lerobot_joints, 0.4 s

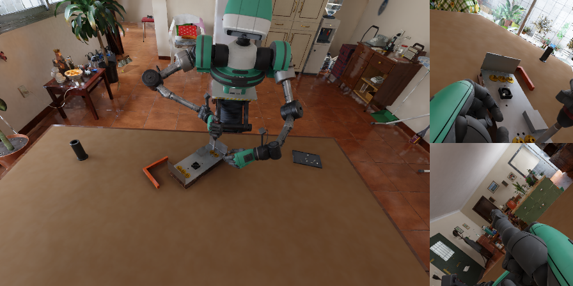R joints 42 64 -77 130 114 49 22, 461 -69 971, 48 87 7, 86 -49 13, 0, tips 66 94 80, 22 36 69, 5 32 58, -11 29 54, -27 36 68. L joints 54 17 -48 65 105 -65 -7, 509 -70 855, -61 -61 -50, -71 71 0, 1, tips 18 -35 106, 18 -59 107, 6 -43 74, -10 -40 66, -22 -39 60. Torso joints 228. Base. Camera 1157 -175 1515, -74 5 -68, 1 100 7
{"right_j1.pos": 42.4, "right_j2.pos": 64.4, "right_j3.pos": -77.0, "right_j4.pos": 130.2, "right_j5.pos": 114.1, "right_j6.pos": 48.7, "right_j7.pos": 21.9, "right_grip.pos": 0, "right_thumb_x.pos": 66.2, "right_thumb_y.pos": 94.1, "right_thumb_z.pos": 79.7, "right_index_x.pos": 21.6, "right_index_y.pos": 36.5, "right_index_z.pos": 68.7, "right_middle_x.pos": 5.4, "right_middle_y.pos": 31.7, "right_middle_z.pos": 57.8, "right_ring_x.pos": -11.0, "right_ring_y.pos": 29.3, "right_ring_z.pos": 54.5, "right_little_x.pos": -27.3, "right_little_y.pos": 35.9, "right_little_z.pos": 67.6, "left_j1.pos": 53.7, "left_j2.pos": 16.6, "left_j3.pos": -48.3, "left_j4.pos": 64.7, "left_j5.pos": 105.1, "left_j6.pos": -64.8, "left_j7.pos": -6.8, "left_grip.pos": 1, "left_thumb_x.pos": 17.6, "left_thumb_y.pos": -35.2, "left_thumb_z.pos": 106.4, "left_index_x.pos": 18.5, "left_index_y.pos": -58.6, "left_index_z.pos": 107.5, "left_middle_x.pos": 6.4, "left_middle_y.pos": -43.4, "left_middle_z.pos": 74.2, "left_ring_x.pos": -9.8, "left_ring_y.pos": -39.9, "left_ring_z.pos": 66.0, "left_little_x.pos": -21.6, "left_little_y.pos": -38.8, "left_little_z.pos": 59.7, "t1.pos": 228.4, "forward.pos": 0.0, "left.pos": 0.0, "turn_left.pos": 0.0}

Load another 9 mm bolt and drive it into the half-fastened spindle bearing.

{"right_j1.pos": 43.0, "right_j2.pos": 65.7, "right_j3.pos": -75.8, "right_j4.pos": 132.5, "right_j5.pos": 116.4, "right_j6.pos": 48.6, "right_j7.pos": 20.7, "right_grip.pos": 0, "right_thumb_x.pos": 64.0, "right_thumb_y.pos": 95.3, "right_thumb_z.pos": 79.7, "right_index_x.pos": 22.1, "right_index_y.pos": 37.4, "right_index_z.pos": 65.1, "right_middle_x.pos": 5.2, "right_middle_y.pos": 34.9, "right_middle_z.pos": 56.8, "right_ring_x.pos": -11.2, "right_ring_y.pos": 31.6, "right_ring_z.pos": 52.1, "right_little_x.pos": -28.0, "right_little_y.pos": 37.0, "right_little_z.pos": 64.9, "left_j1.pos": 53.7, "left_j2.pos": 16.5, "left_j3.pos": -48.3, "left_j4.pos": 64.6, "left_j5.pos": 105.1, "left_j6.pos": -64.8, "left_j7.pos": -6.9, "left_grip.pos": 1, "left_thumb_x.pos": 17.4, "left_thumb_y.pos": -35.5, "left_thumb_z.pos": 106.3, "left_index_x.pos": 18.4, "left_index_y.pos": -58.7, "left_index_z.pos": 107.5, "left_middle_x.pos": 6.3, "left_middle_y.pos": -43.4, "left_middle_z.pos": 73.5, "left_ring_x.pos": -9.8, "left_ring_y.pos": -39.9, "left_ring_z.pos": 66.1, "left_little_x.pos": -21.6, "left_little_y.pos": -38.8, "left_little_z.pos": 59.8, "t1.pos": 228.6, "forward.pos": 0.0, "left.pos": -0.1, "turn_left.pos": 0.0}
